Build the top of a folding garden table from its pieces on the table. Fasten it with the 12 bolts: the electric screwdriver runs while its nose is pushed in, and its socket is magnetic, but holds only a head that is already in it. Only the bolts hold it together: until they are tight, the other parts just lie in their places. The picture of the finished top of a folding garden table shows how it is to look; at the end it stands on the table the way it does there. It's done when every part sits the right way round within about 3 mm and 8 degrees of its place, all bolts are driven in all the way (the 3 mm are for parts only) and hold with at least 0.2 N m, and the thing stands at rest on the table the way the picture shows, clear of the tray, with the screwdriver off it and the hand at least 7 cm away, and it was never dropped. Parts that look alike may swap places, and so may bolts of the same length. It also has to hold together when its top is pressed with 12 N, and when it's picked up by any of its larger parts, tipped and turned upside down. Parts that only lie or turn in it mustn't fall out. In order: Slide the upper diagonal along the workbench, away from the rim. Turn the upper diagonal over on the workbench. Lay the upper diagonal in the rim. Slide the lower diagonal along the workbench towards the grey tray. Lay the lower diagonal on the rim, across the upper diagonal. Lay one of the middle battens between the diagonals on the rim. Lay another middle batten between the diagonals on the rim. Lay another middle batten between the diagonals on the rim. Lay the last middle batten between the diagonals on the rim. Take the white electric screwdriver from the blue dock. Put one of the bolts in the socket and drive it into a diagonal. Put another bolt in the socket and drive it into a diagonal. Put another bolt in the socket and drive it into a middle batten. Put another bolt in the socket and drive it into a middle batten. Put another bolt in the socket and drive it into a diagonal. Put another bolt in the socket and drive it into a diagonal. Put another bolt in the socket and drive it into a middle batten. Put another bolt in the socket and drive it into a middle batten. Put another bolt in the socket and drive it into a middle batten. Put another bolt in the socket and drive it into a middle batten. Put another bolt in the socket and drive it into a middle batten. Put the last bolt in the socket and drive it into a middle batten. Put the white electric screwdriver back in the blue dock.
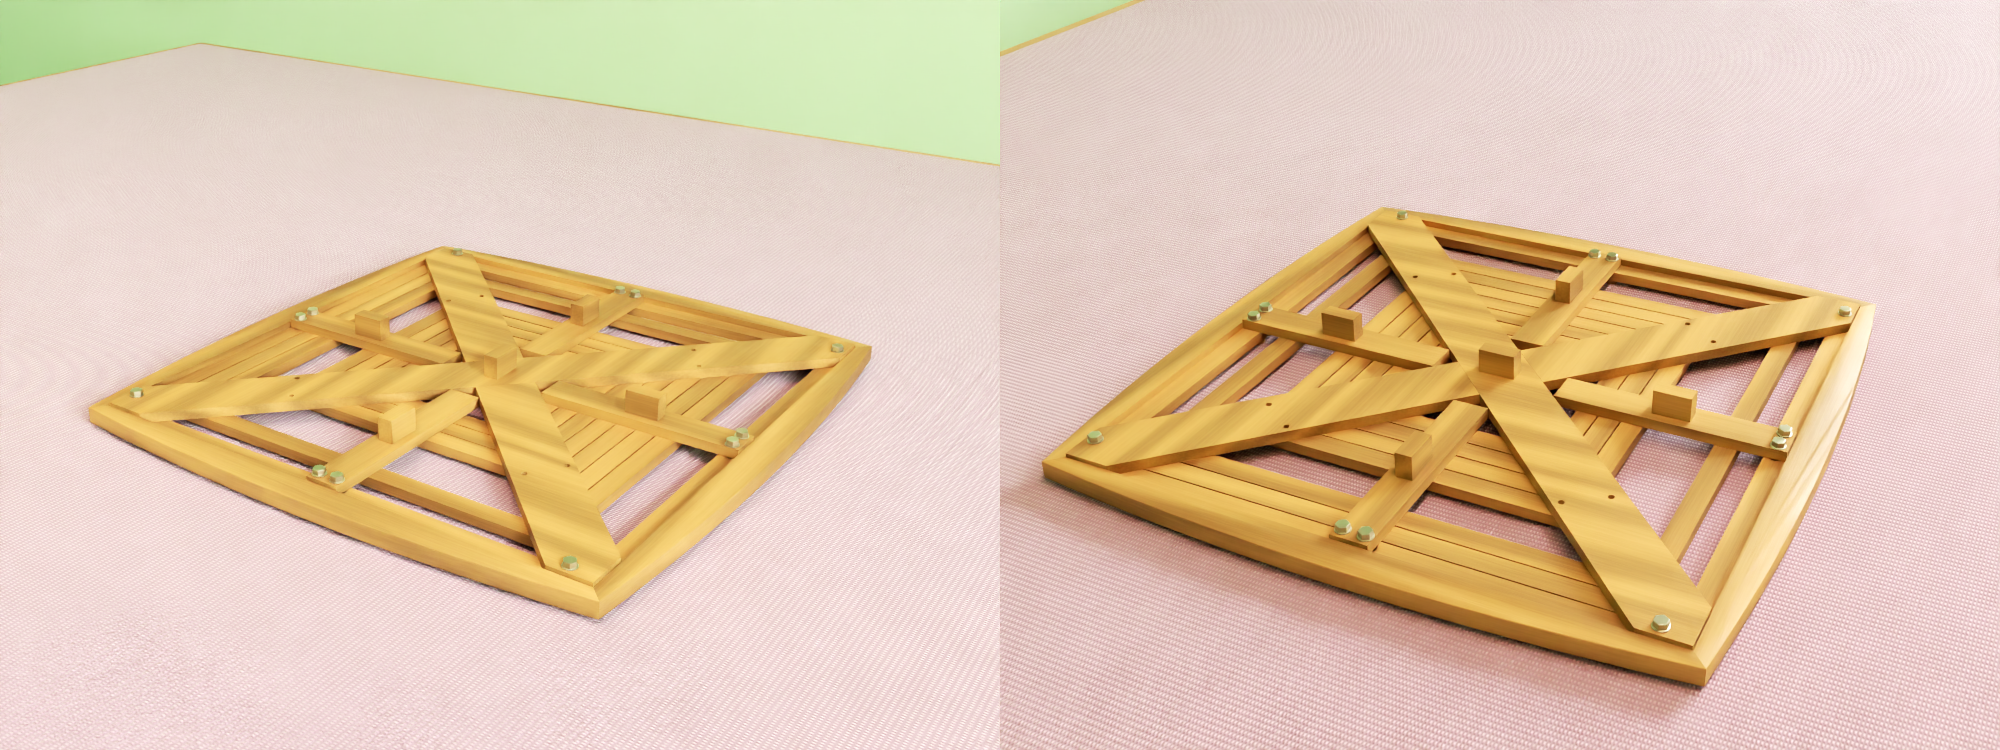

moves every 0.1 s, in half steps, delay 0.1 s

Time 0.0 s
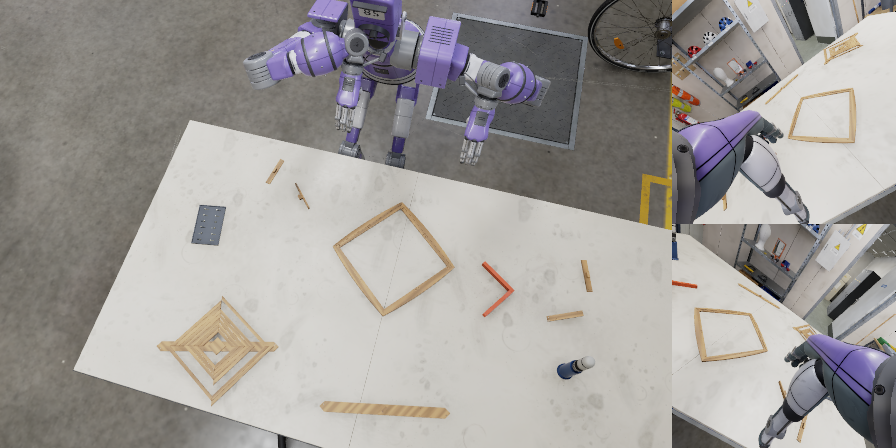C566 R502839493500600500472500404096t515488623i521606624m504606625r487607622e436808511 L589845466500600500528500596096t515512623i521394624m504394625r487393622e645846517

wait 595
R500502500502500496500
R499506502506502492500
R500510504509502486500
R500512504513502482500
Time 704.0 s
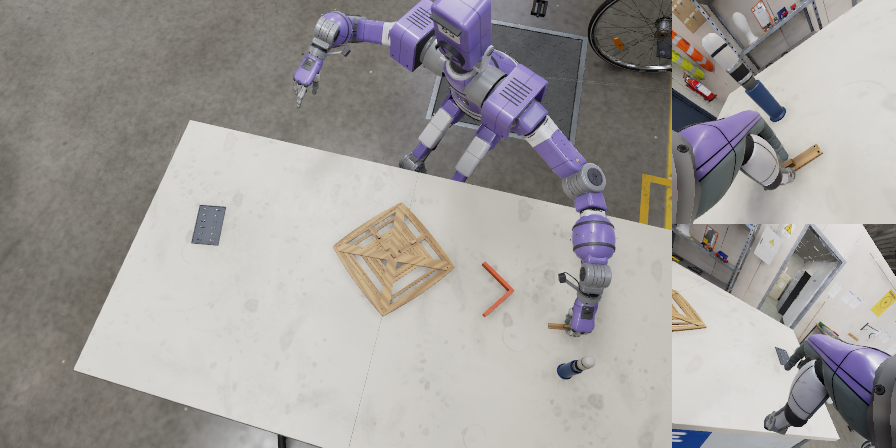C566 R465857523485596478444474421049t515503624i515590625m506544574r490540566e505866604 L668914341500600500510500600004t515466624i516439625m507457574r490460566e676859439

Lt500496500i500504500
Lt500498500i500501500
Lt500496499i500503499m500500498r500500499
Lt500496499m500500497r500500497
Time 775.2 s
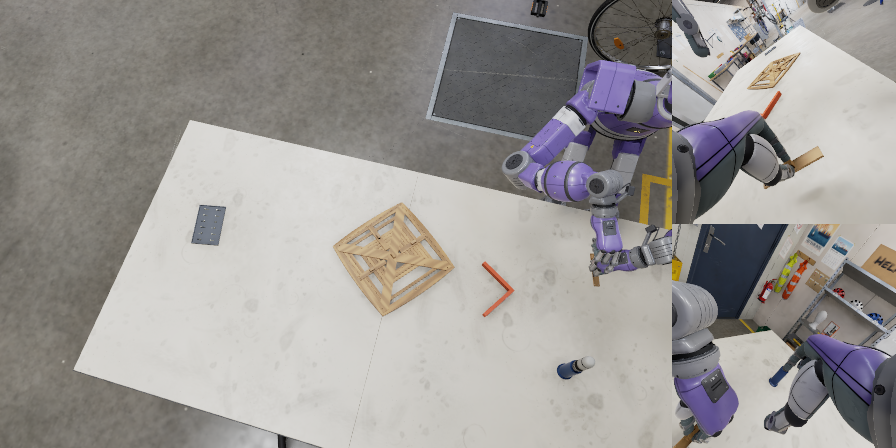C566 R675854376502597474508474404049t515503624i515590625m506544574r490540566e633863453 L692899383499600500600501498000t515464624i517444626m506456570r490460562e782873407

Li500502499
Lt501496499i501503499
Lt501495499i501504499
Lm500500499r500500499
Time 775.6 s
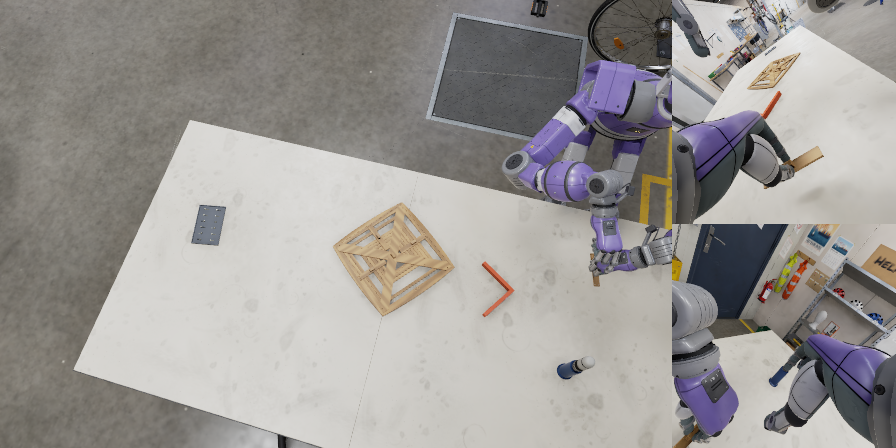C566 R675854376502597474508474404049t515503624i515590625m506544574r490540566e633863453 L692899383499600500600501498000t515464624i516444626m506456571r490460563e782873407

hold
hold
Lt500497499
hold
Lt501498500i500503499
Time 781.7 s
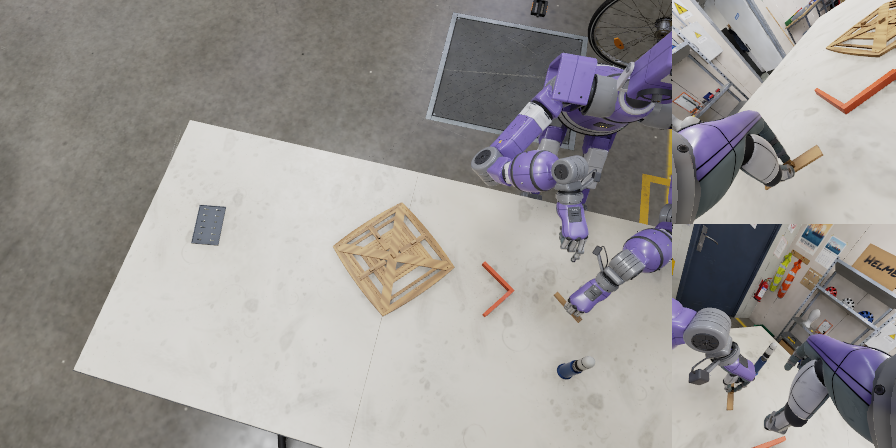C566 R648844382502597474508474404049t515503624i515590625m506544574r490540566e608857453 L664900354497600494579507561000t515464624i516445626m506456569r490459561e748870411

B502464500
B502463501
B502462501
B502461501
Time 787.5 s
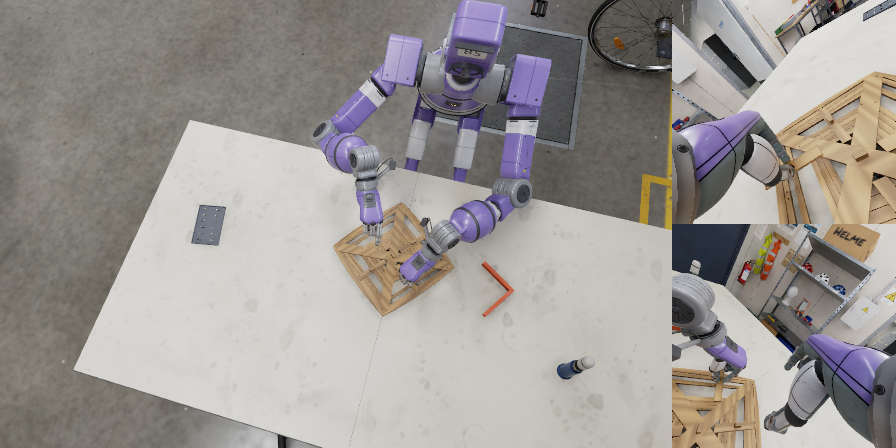C566 R514861400503597475509475404049t515503624i515590625m506544574r490540566e482866490 L543904381497600493579507561000t515464624i516445626m506456569r490459561e626872438

R431580472 L493514506
R442568477
R458550482
R478528490
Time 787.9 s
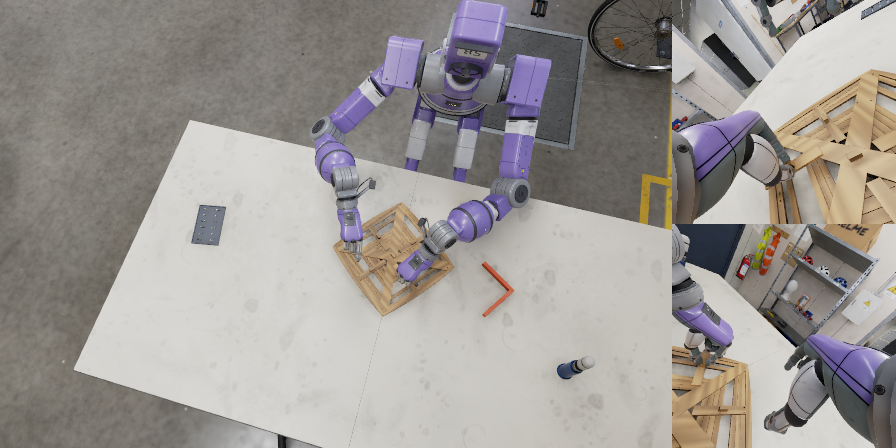C566 R501876395503597475509474404049t515503624i515590625m506544574r490540566e482870495 L542906382497600494579507561000t515464624i516445626m506456569r490459561e625873439

R493510497
hold
R500500500
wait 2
Lt500496499
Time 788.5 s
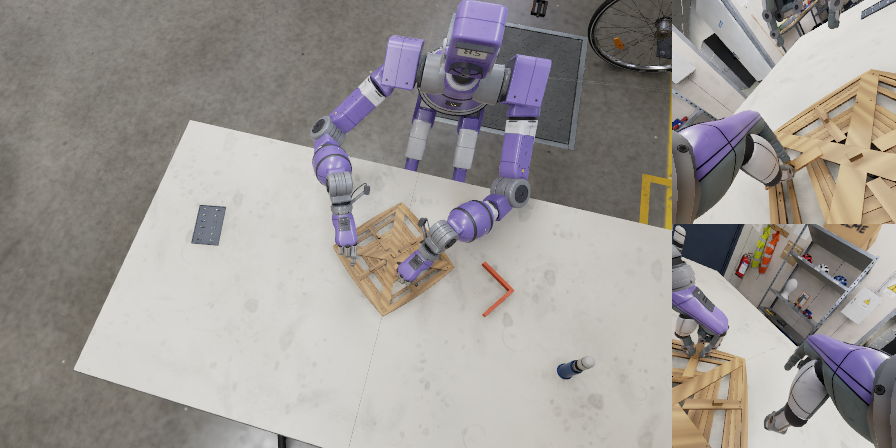C566 R499879394503597474509474404049t515503624i515590625m506544574r490540566e482870495 L542906382497600494579507561000t515464624i516445626m506456569r490459561e625873439

hold
hold
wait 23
Lt501496499
hold
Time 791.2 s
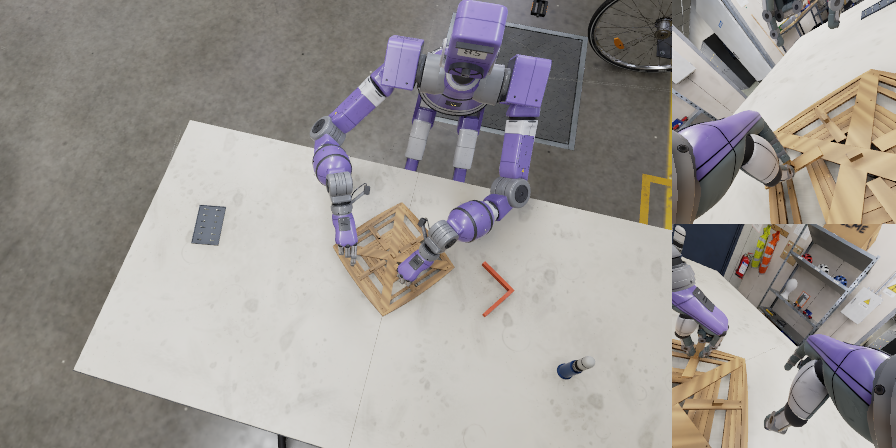C566 R499879394503597474509474404049t515503624i515590625m506544574r490540566e482870495 L542906382497600494579507561000t515464624i516445626m506456569r490459561e625873439

hold
hold
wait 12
L504506506499502497500
L509514513497502496500
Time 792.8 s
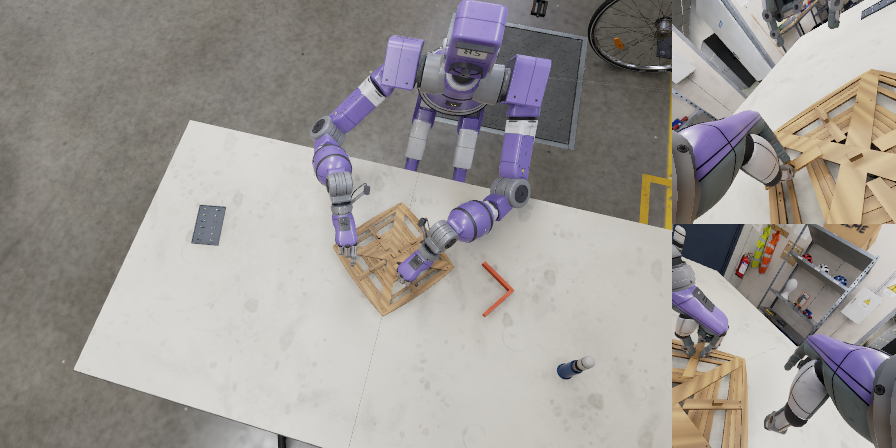C566 R499879394503597474509474404049t515503624i515590625m506544574r490540566e482870495 L542906382497600493579507561000t515464624i516445626m506456569r490459561e625873439

L512518517498504495500
L513516515498504495500
L508510511
L506506505
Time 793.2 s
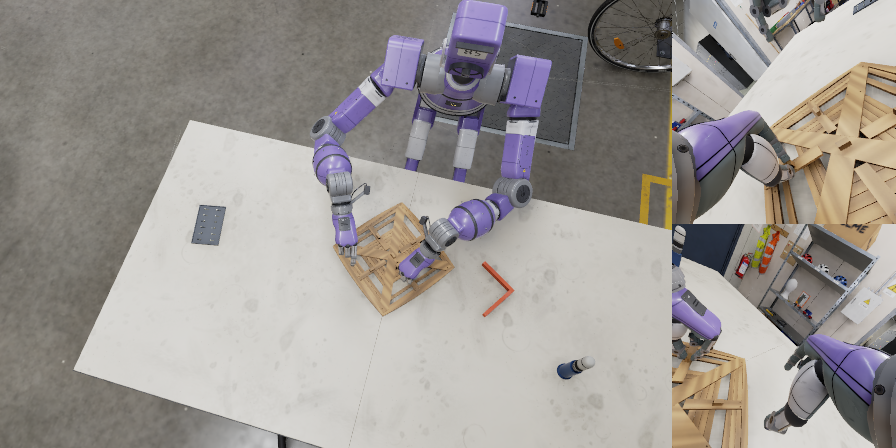C566 R499879394503597474509474404049t515503624i515590625m506544574r490540566e482870495 L545909385500600492581505559000t515464624i516445626m506456569r490459561e628875440

hold
hold
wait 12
Lt500496499
hold
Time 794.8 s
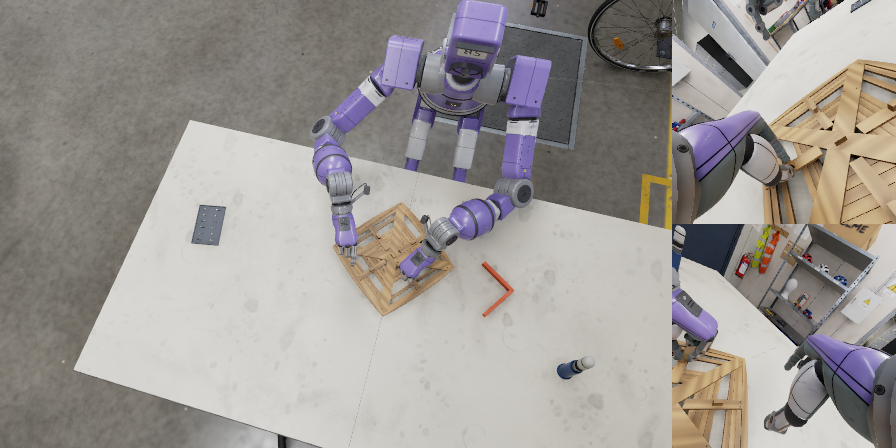C566 R499879394503597474509474404049t515503624i515590625m506544574r490540566e482870495 L545910385500600492581505559000t515464624i516445626m506456569r490459561e628875440

hold
hold
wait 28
L500500500498500499500
L498502499496500498500t501496499
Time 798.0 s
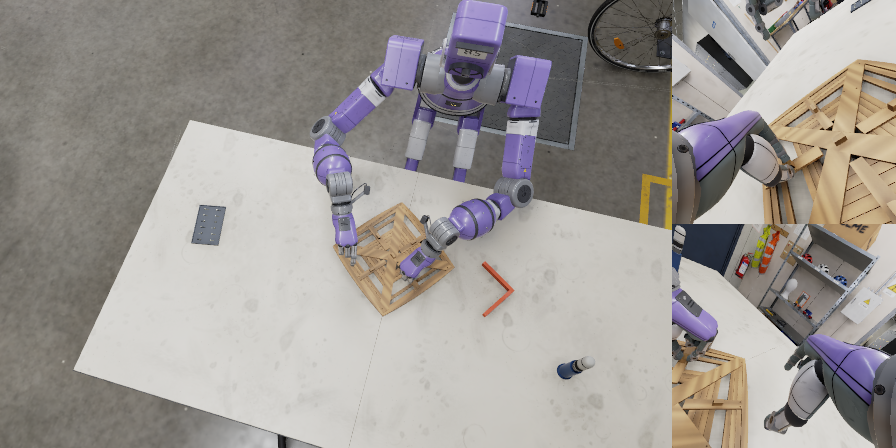C566 R499879394503597474509474404049t515503624i515590625m506544574r490540566e482870495 L545910385500600492581505559000t515464624i516445626m506456569r490459561e628875440

L498506499494500499500
L498508499
L500510500
L500510500
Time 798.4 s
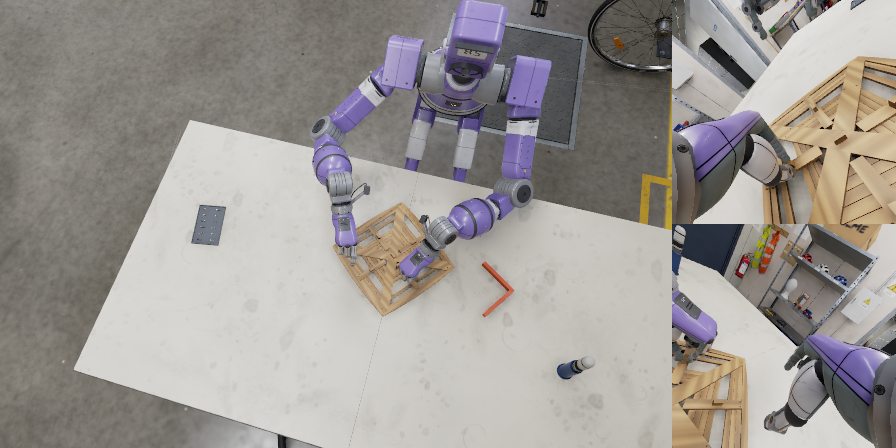C566 R499879394503597474509474404049t515503624i515590625m506544574r490540566e482870495 L545911385501599489580506559000t515464624i516445626m506456569r490459561e628876441

L500508500
L500506500
Lt500496499i500502499
Li501503499
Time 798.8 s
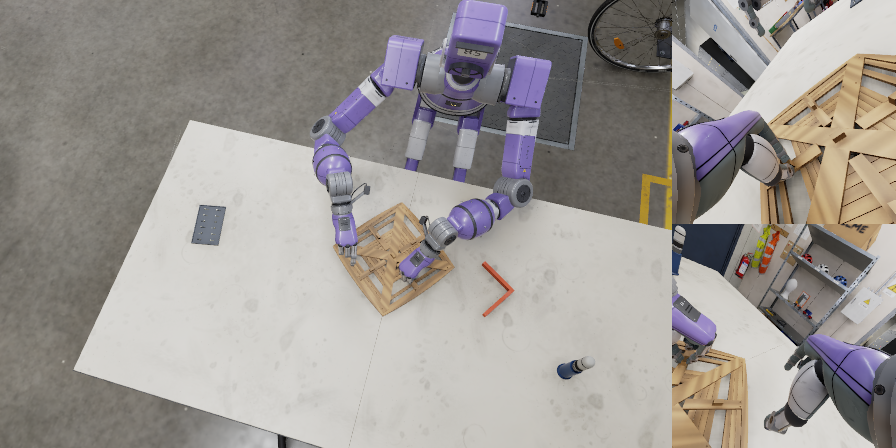C566 R499879394503597474509474404049t515503624i515590625m506544574r490540566e482870495 L545912385501599489581506559000t515463624i516447625m506456569r490459561e628876441

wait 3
Lt500498500i500501500
Lt500499500i500501500
Lt500501500i500499500
Lt500502500i500498500
Lt500503500
Lt500503500i499497500
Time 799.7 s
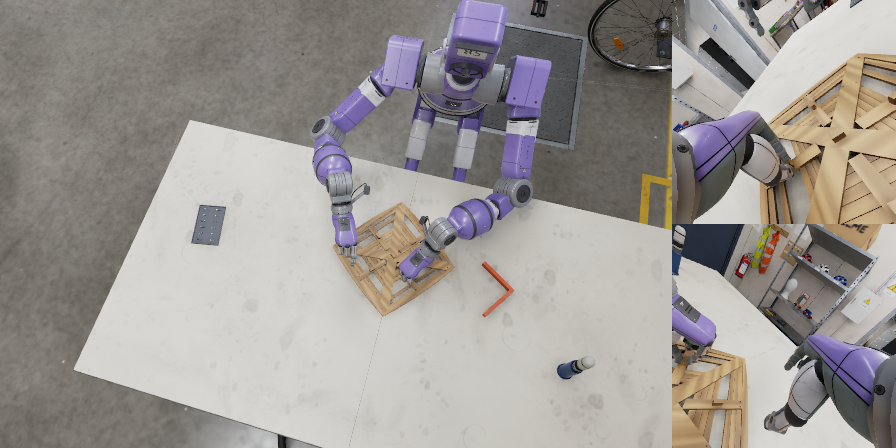C566 R499879394503597474509474404049t515503624i515590625m506544574r490540566e482870495 L545912385501599489581506559000t515464624i517445626m506456569r490459561e628876441

Lt500507500i499491500m500500502r500500502
Li499491500r500501503
Li499493500m500501503r500501503
Lm500500502r500501503
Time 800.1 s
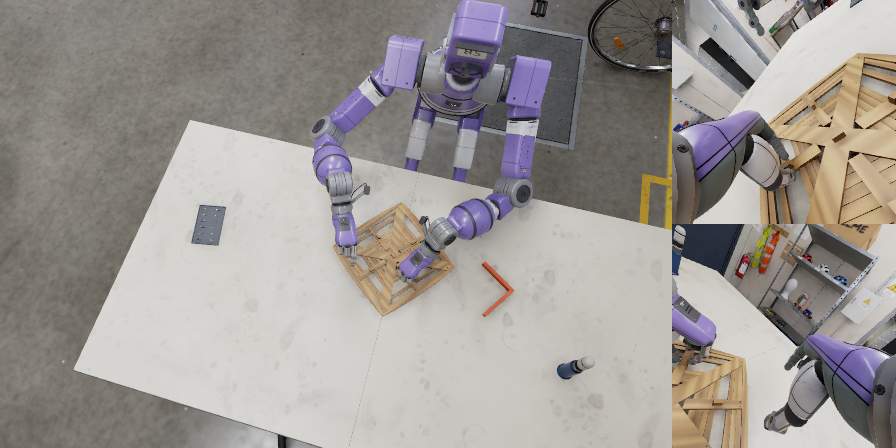C566 R499879394503597474509474404049t515503624i515590625m506544574r490540566e482870495 L545912385501599489581506559009t515471624i516436625m506457572r490460564e628876441

Lt500501500m500500502
hold
L500496500m500500501
L500486500
L500474500
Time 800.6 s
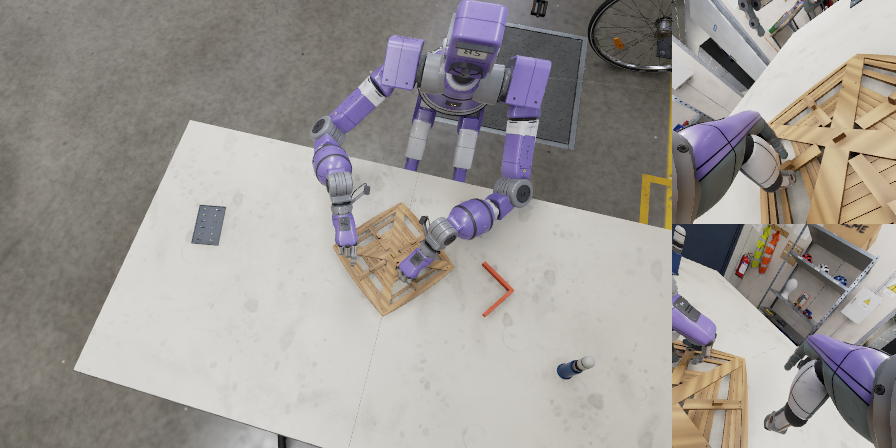C566 R499879394503597474509474404049t515503624i515590625m506544574r490540566e482870495 L545911385501599489581506559011t515472624i515435625m507457574r490460566e628876441

L498466499
L498468499
hold
L500494500
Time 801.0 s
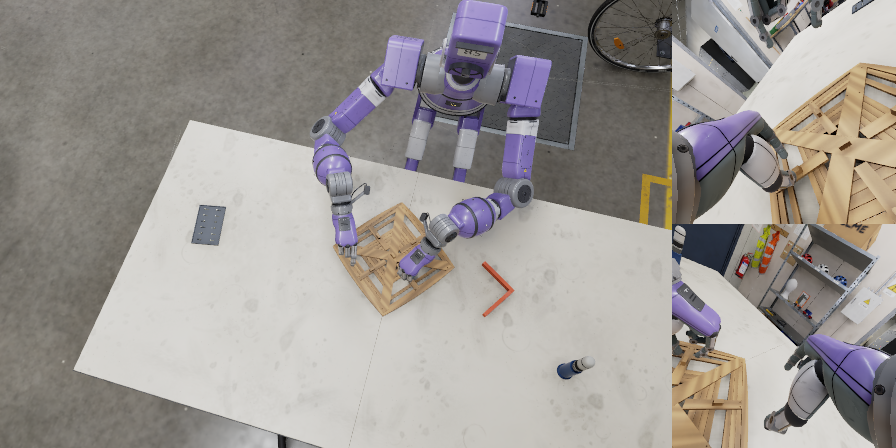C566 R499879394503597474509474404049t515503624i515590625m506544574r490540566e482870495 L545905385501599489581506559011t515472624i515435625m507457574r490460566e628874439

hold
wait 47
L498504504503502499500
L494514513509504500500
L489520519515504501500
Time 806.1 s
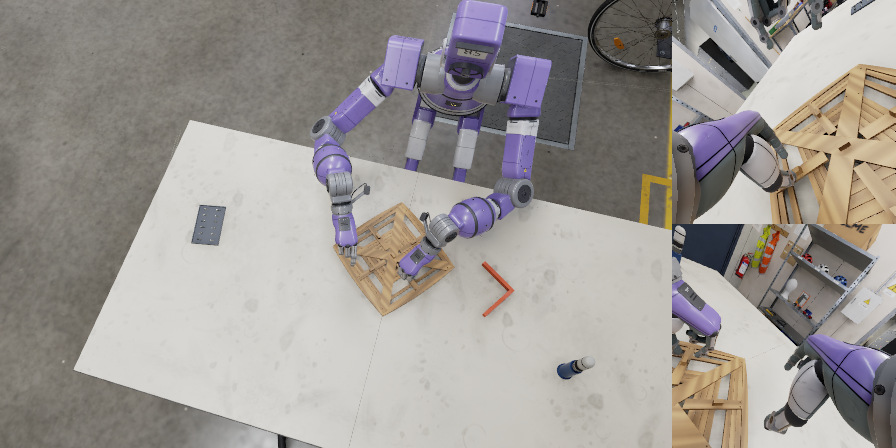C566 R499879394503597474509474404049t515503624i515590625m506544574r490540566e482870495 L545906385501599490581505558011t515472624i515435625m507457574r490460566e628874439

L489524519516504499500
L492524516513504500500
L496522509
L501520503
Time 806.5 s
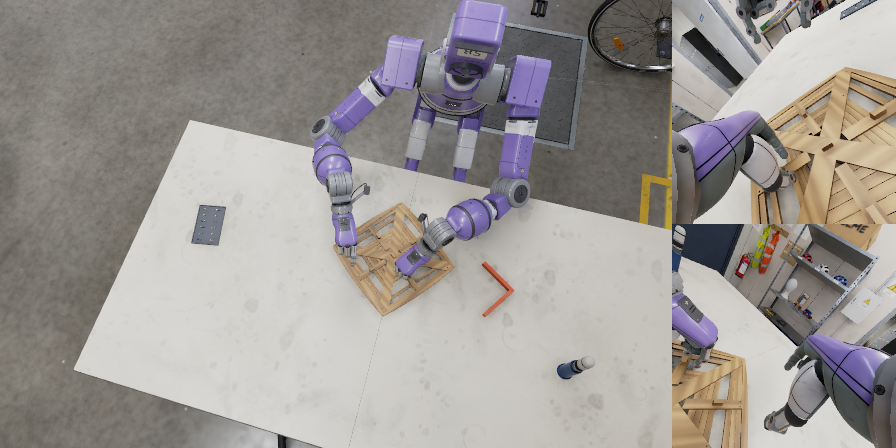C566 R499879394503597474509474404049t515503624i515590625m506544574r490540566e482870495 L543911389501600500583499556011t515472624i515435625m507457574r490460566e626875440

L504518502
L504514502
L504506502
L505500503
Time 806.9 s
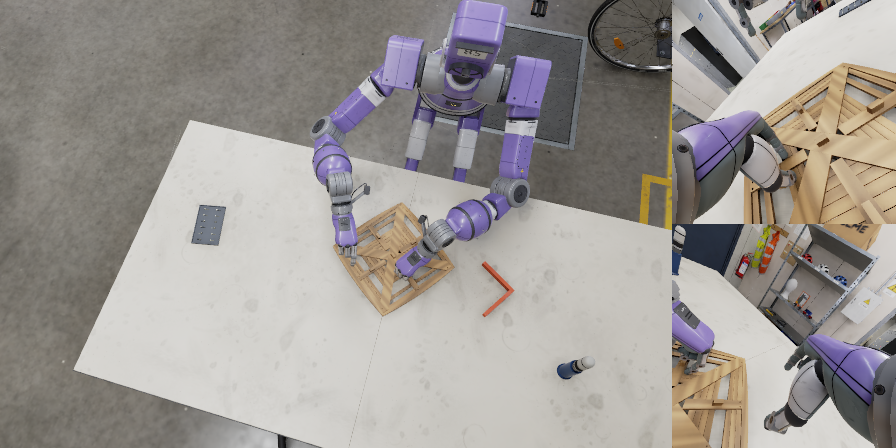C566 R499879394503597474509474404049t515503624i515590625m506544574r490540566e482870495 L543914390501600500583499556011t515472624i515435625m507457574r490460566e626876441

L505500503
L504500502
hold
hold
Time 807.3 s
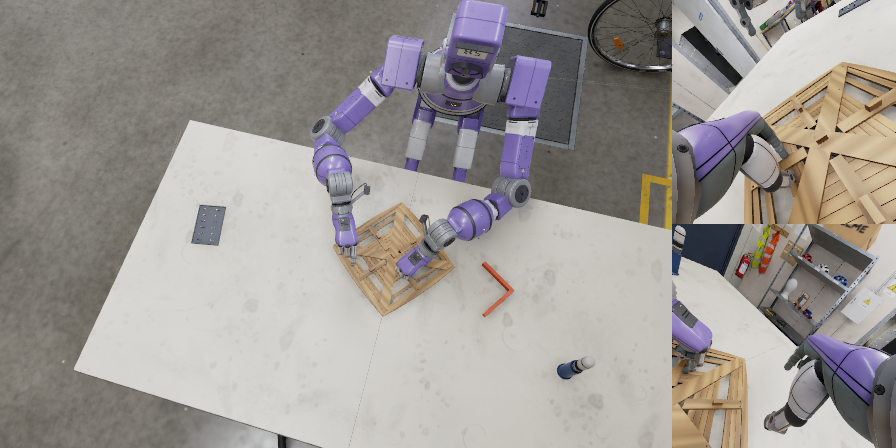C566 R499879394503597474509474404049t515503624i515590625m506544574r490540566e482870495 L544914390501600500583500556011t515472624i515435625m507457574r490460566e627876441

L496498500
L496488500
L496476498
L501468494
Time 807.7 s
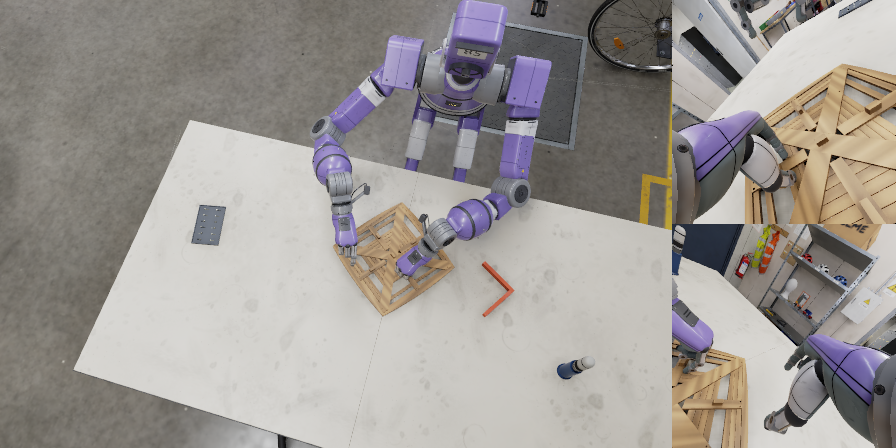C566 R499879394503597474509474404049t515503624i515590625m506544574r490540566e482870495 L544911390501600500583500556011t515472624i515435625m507457574r490460566e627876441

L506468487
L509472480
L509482476
L508490479
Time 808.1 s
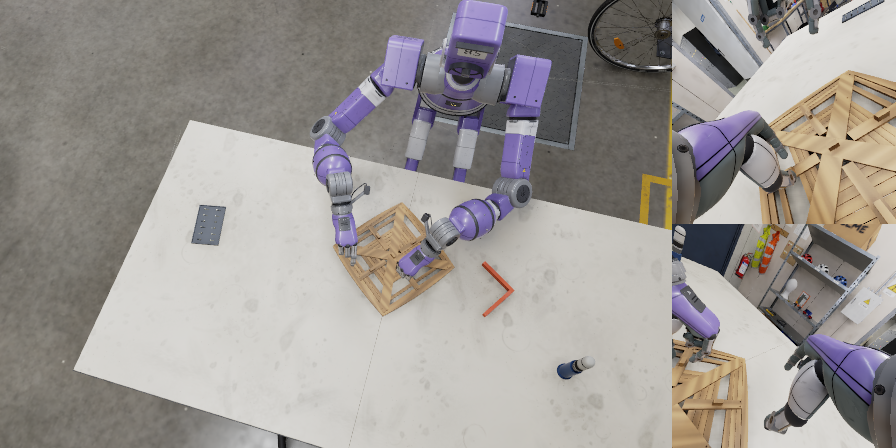C566 R499879394503597474509474404049t515503624i515590625m506544574r490540566e482870495 L545906387501600500583499556011t515472624i515435625m507457574r490460566e627873439

L503496488
hold
hold
hold
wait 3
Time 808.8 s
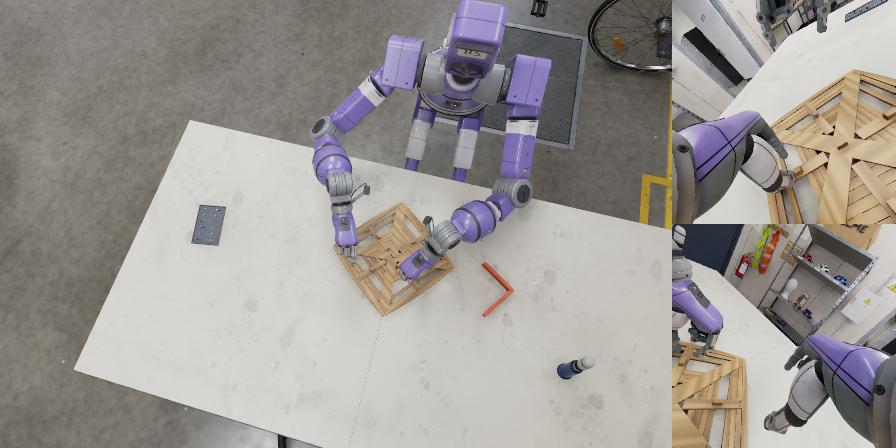C566 R499879394503597474509474404049t515503624i515590625m506544574r490540566e482870495 L546905385501600500583499556011t515472624i515435625m507457574r490460566e626872438

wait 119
L500488500
L502474501
L503474499
hold
L500498500
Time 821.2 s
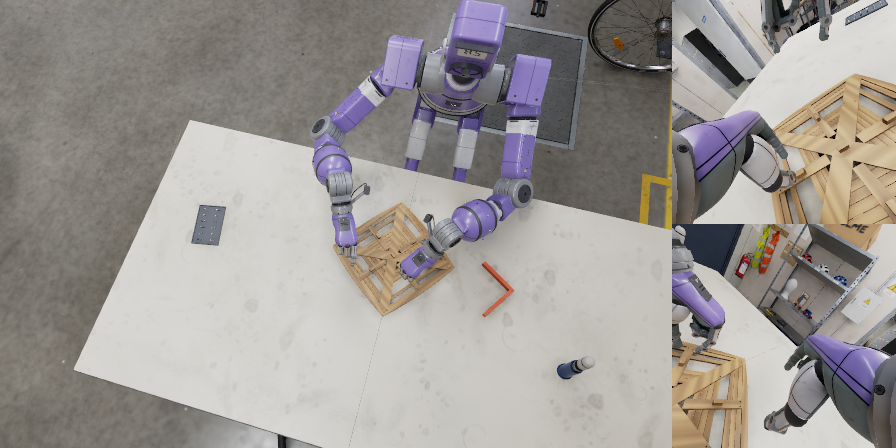C566 R499879394503597474509474404049t515503624i515590625m506544574r490540566e482870495 L546901385501600500583500556011t515472624i515435625m507457574r490460566e626870437

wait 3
Li500499500
Lt500505501i500493501m499500505r500500502
Lt500518502i501479502m499495524r500501516
Lt500531501i503469501m498470545r498486542
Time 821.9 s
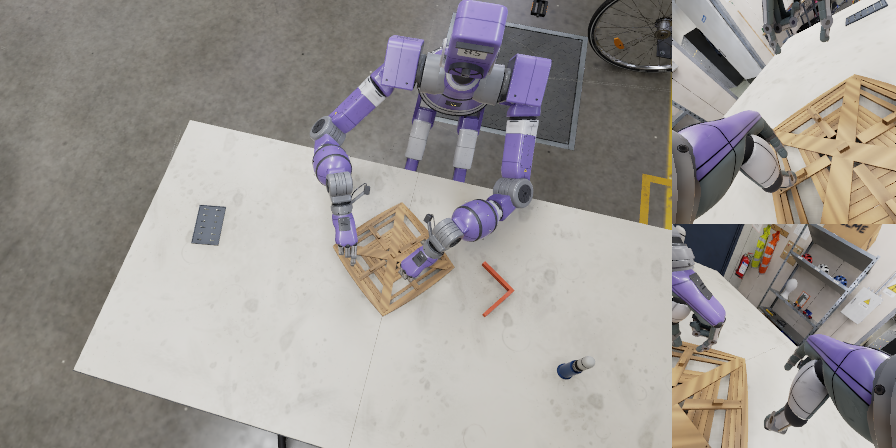C566 R499879394503597474509474404049t515503624i515590625m506544574r490540566e482870495 L546901385501600500583499556015t515474625i515431626m506457577r490460567e626870437

Lt500533498i504469498m497446544r497456553
Lt500524496i505479496m496447526r497441538
Lt500513497m501469507r499447514
Li502496499m501484500
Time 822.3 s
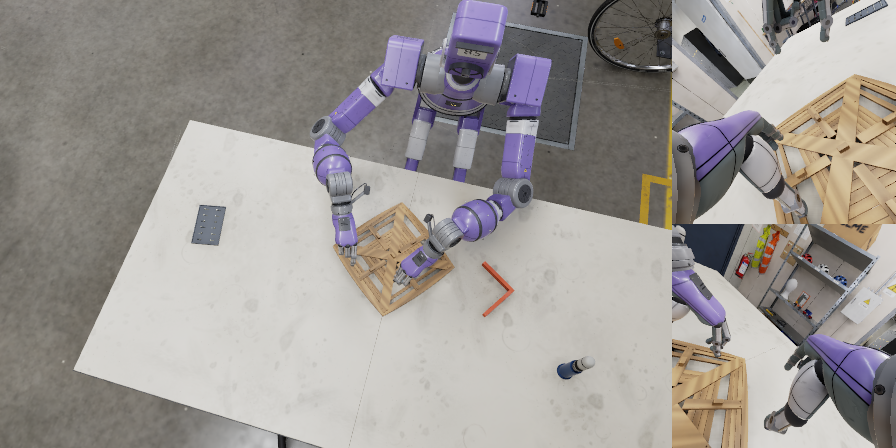C566 R499879394503597474509474404049t515503624i515590625m506544574r490540566e482870495 L546901385501600500583499556096t515510623i520397625m502402626r487406623e626870437

Lr501487498
hold
hold
Lr500499500
hold
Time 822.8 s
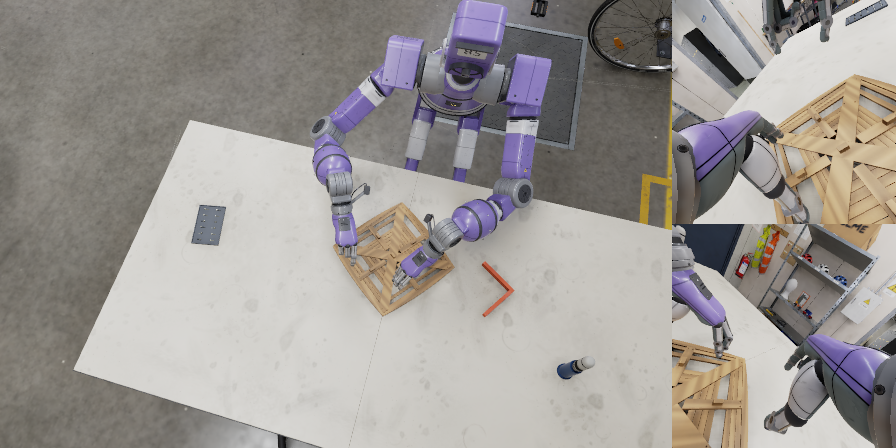C566 R499879394503597474509474404049t515503624i515590625m506544574r490540566e482870495 L546901385501600500583499556096t515513623i521395624m504394626r488393622e626870437

hold
L516494499496498500500
L537486496489492499500e542504500
L566478492481486498500
L584474491476480495500
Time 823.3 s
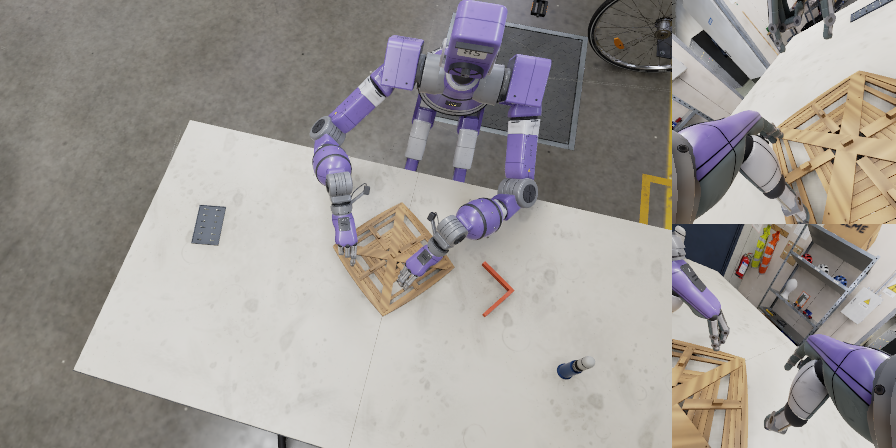C566 R499879394503597474509474404049t515503624i515590625m506544574r490540566e482870495 L553899384501600493580503560096t515513623i521394624m504394626r488393622e634871437

L596470490473478492500
L598468489473476492500
L596466488474476490500
L600464490474476485500
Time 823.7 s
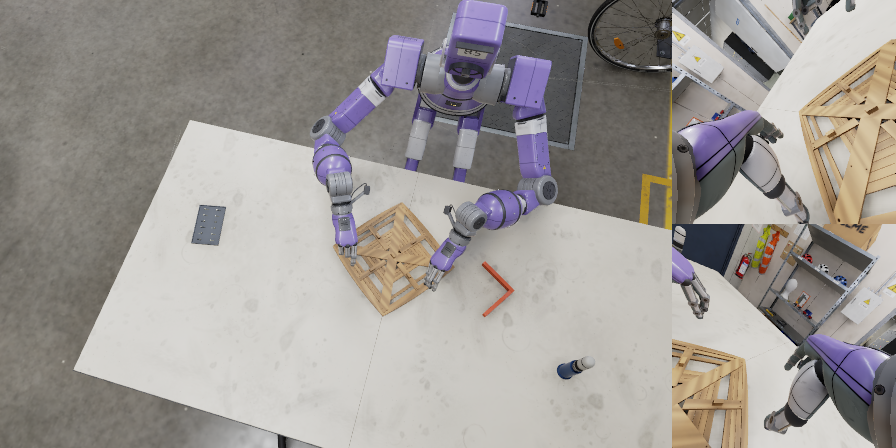C566 R499879394503597474509474404049t515503624i515590625m506544574r490540566e482870495 L573892381509596474569513571096t515513623i521394624m504394626r488393622e650873440

L601464488475476483500
L602466486475476482500e559484510
L600468486476476480500
L597468487477476478500
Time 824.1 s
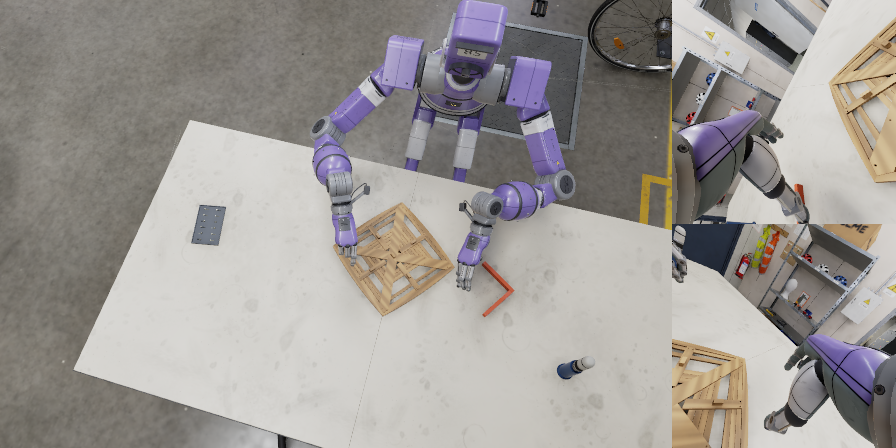C566 R499879394503597474509474404049t515503624i515590625m506544574r490540566e482871495 L595884378526588460558519579096t515513623i521394624m504394626r488393622e662870443

L597466487480476477500
L597468487481476475500
L600468486483476474500e542474509
L601468484483476474500
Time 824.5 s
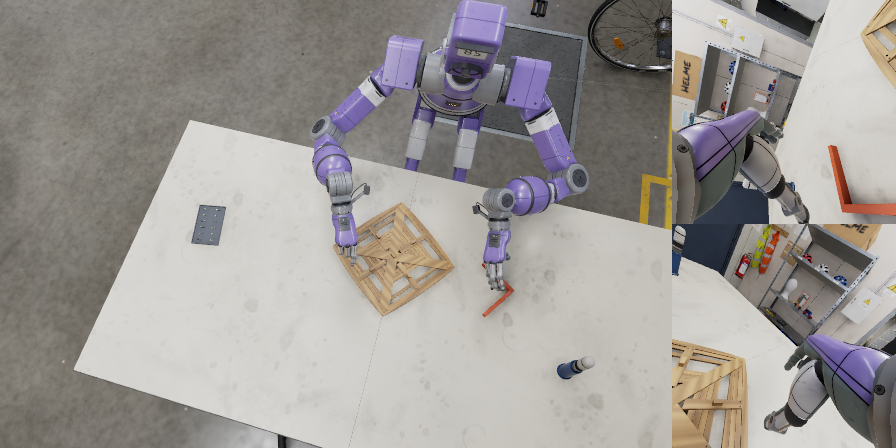C566 R499879394503597474509474404049t515503624i515590625m506544574r490540566e482871495 L616877374547575455547522586096t515513623i521394624m504394626r488393622e671866445

L598466485486476473500
L598466485489476472500
L598466485490476471500
L599466483492476470500e528470507
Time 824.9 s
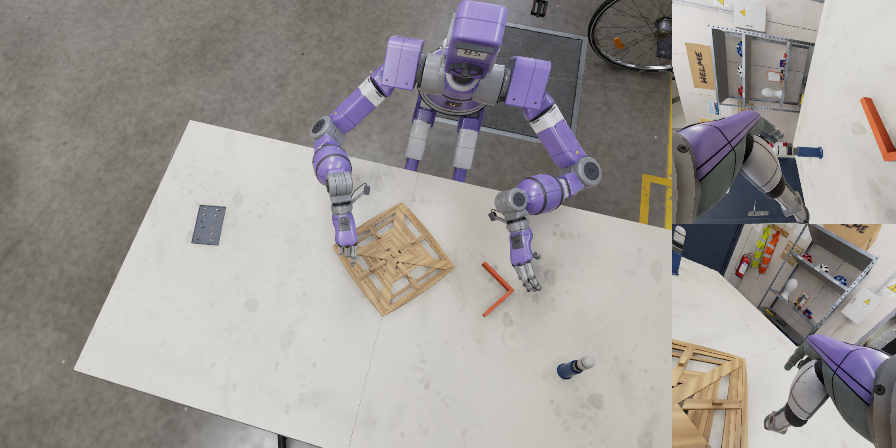C566 R499879394503597474509474404049t515503624i515590625m506544574r490540566e482871495 L638869371568560458536522591096t515513623i521394624m504394626r488393622e678861448

L599466483495476469500
L595466483495476469500
L595468483498476468500
L597468482499476469500
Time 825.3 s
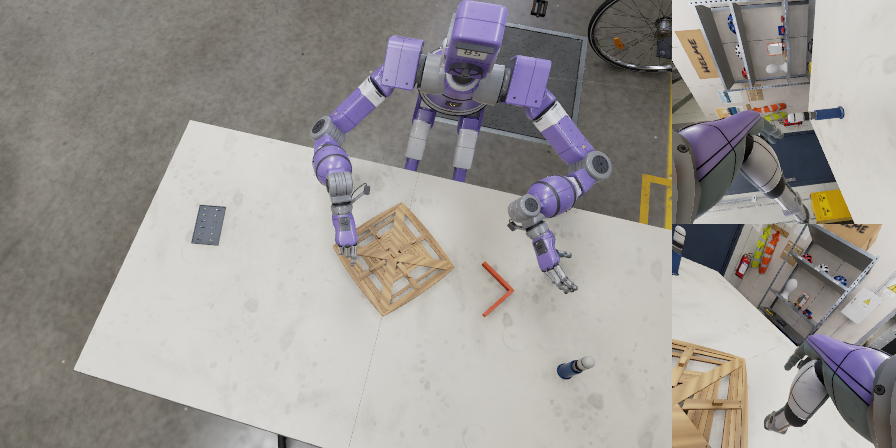C566 R499879394503597474509474404049t515503624i515590625m506544574r490540566e482871495 L659862368586542470524518595096t515513623i521394624m504394626r488393622e683856449

L598468480503476470500
L598470480505476471500e513476502
L597470482507476470500
L596468484507478470500
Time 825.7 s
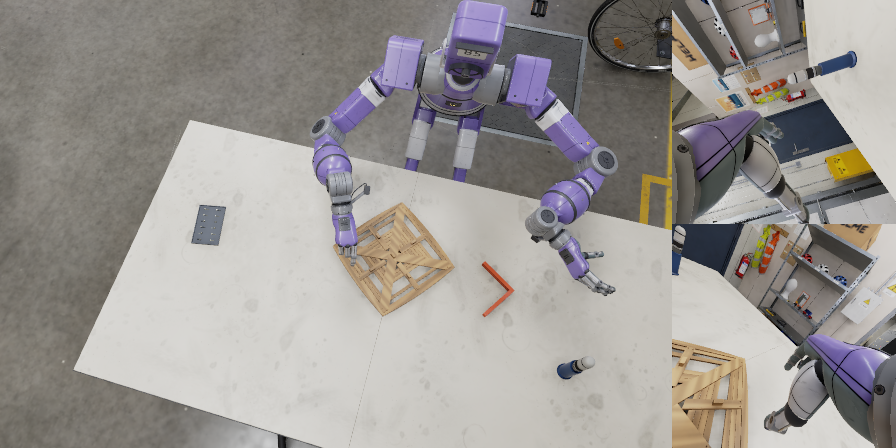C566 R499879394503597474509474404049t515503624i515590625m506544574r490540566e482871495 L680854365597523488510511599096t515513623i521394624m504394626r488393622e686851449

L595468483511478472500
L595468481512478475500
L580474485510482478500
L565480489510486483500
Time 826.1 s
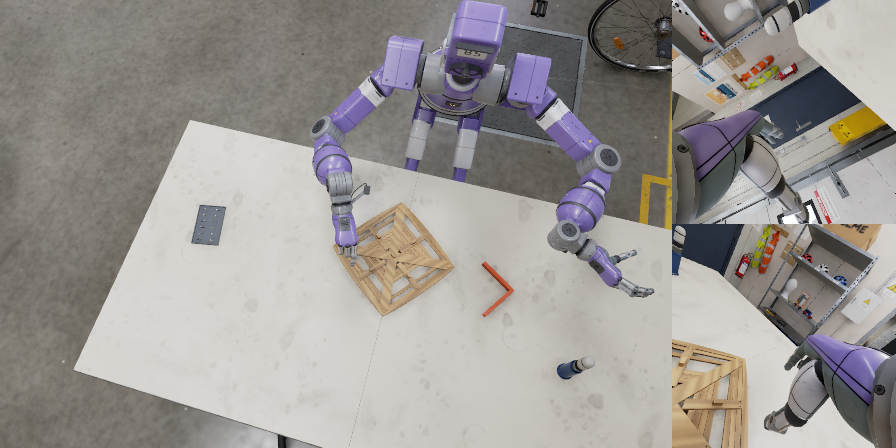C566 R499879394503597474509474404049t515503624i515590625m506544574r490540566e482871495 L699847362600505504496503600096t515513623i521394624m504394626r488393622e686849449

L538490494507492490500
hold
L500500500
hold
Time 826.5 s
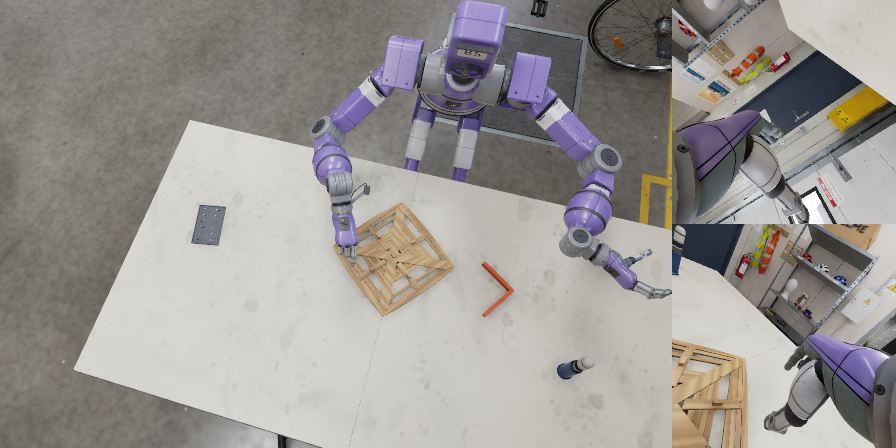C566 R499879394503597474509474404049t515503624i515590625m506544574r490540566e482871495 L704845361600500508492500600096t515513623i521394624m504394626r488393622e686848448

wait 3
B499504494
B498511484
B496519471
B495525461
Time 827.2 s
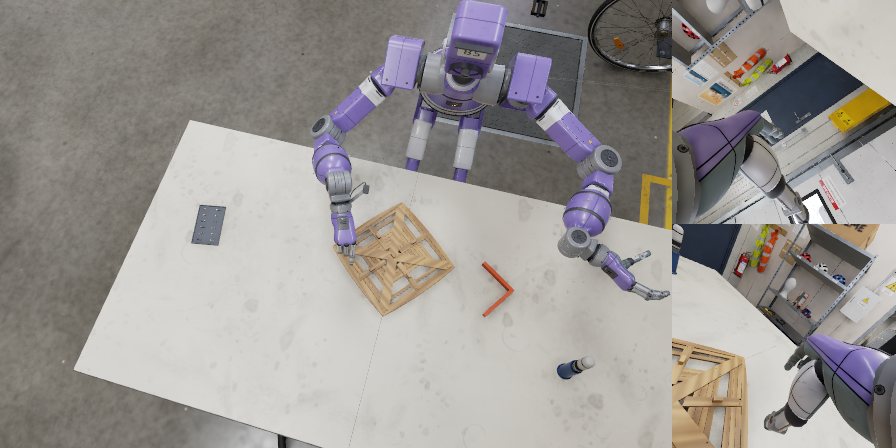C566 R498879396502597474507474404049t515503624i515590625m506544574r490540566e483871497 L702845359600500506494500600096t515513623i521394624m504394626r488393622e686848446

B494530453
L500500500 B494533449
B494533449
B494531453
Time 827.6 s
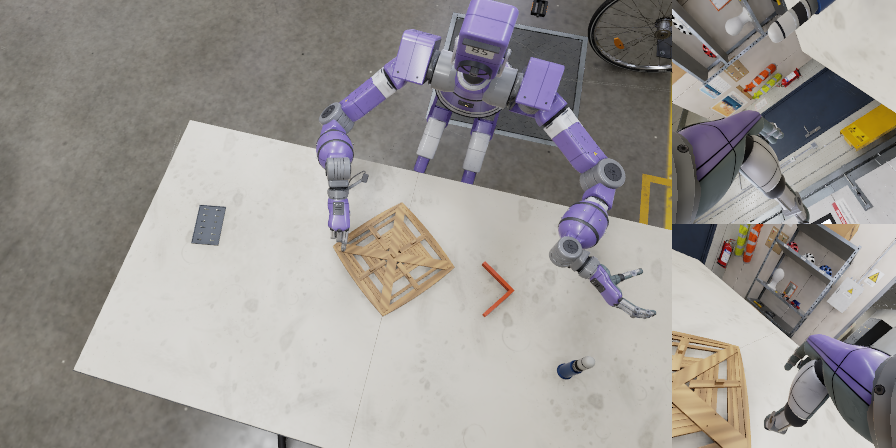C566 R493879408499597474495474404049t515503624i515590625m506544574r490540566e491871510 L691845346600500493507500600096t515513623i521394624m504394626r488393622e686848434

B495526460
B496518472
B498511483
B498505491
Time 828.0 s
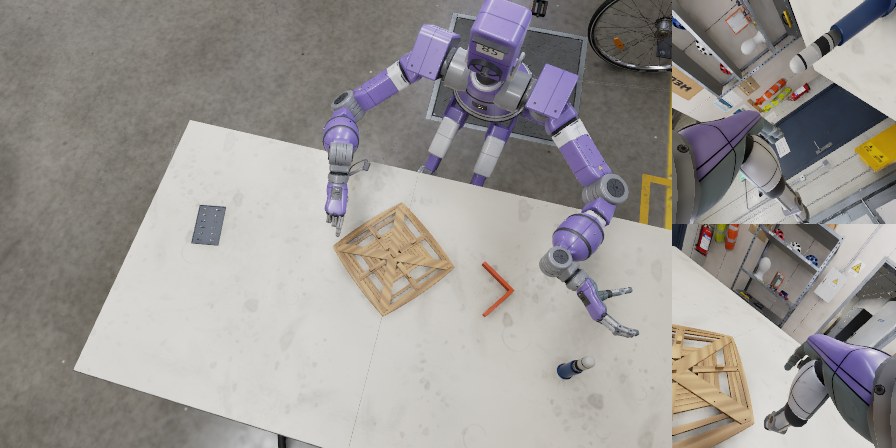C566 R490879419496597474484474405049t515503624i515590625m506544574r490540566e500871521 L680846334598500482518500598096t515513623i521394624m504394626r488393622e684848423

B496507488
B492514474
B488523460
B484530450
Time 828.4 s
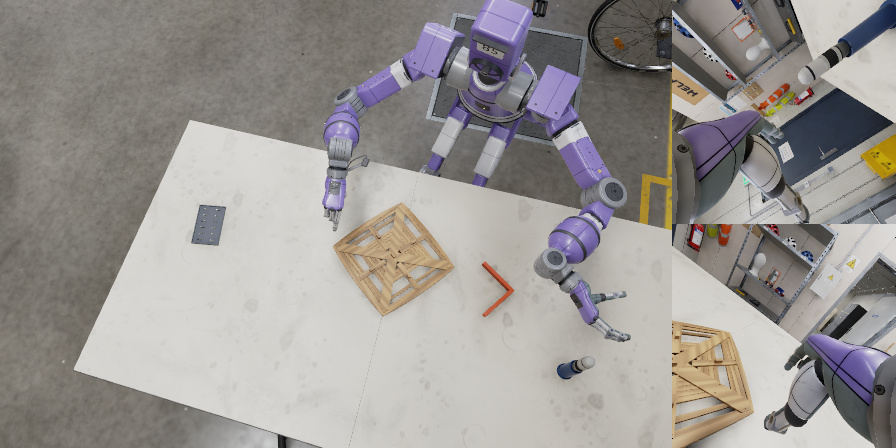C566 R488879427494597475478474406049t515503624i515590625m506544574r490540566e506871530 L672845331597500476524500597096t515513623i521394624m504394626r488393622e683848418

B483533445
B483533445
B485529451
B488524460
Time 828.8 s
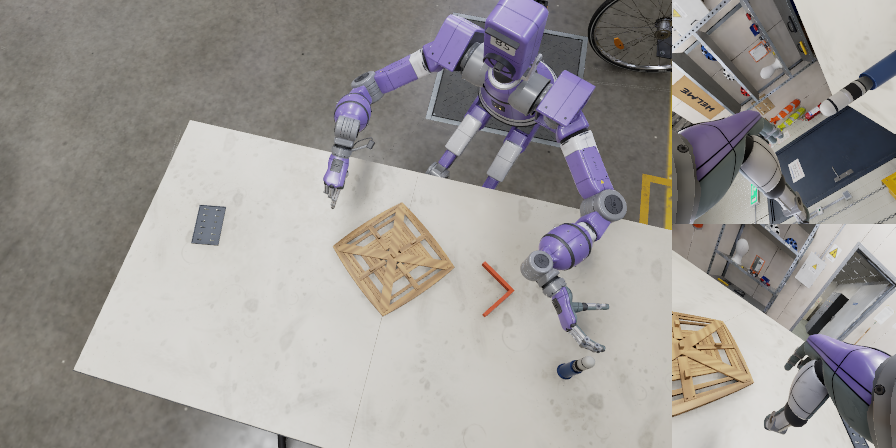C566 R489879444491597476466474410049t515503624i515590625m506544574r490540566e518871543 L659845324593500463537500593096t515513623i521394624m504394626r488393622e680848410

B492516473
B497506488
hold
hold
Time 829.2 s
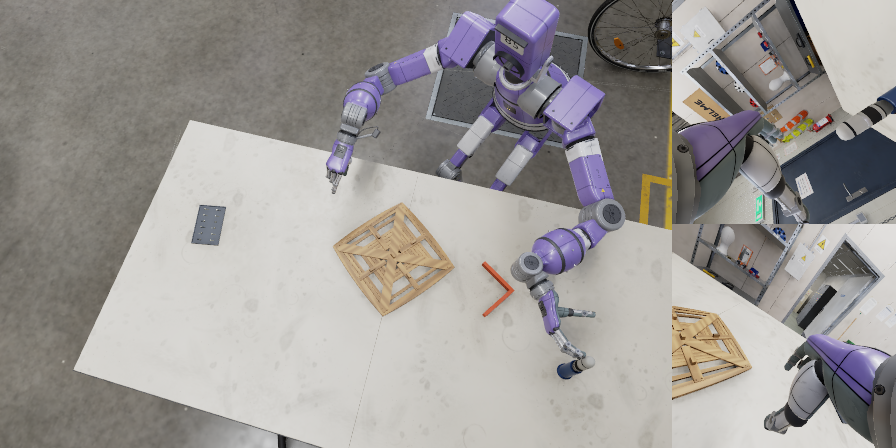C566 R491878455489597477458474413049t515503624i515590625m506544574r490540566e528871550 L649846321589501455545500589096t515513623i521394624m504394626r488393622e678848405

hold
hold
hold
hold
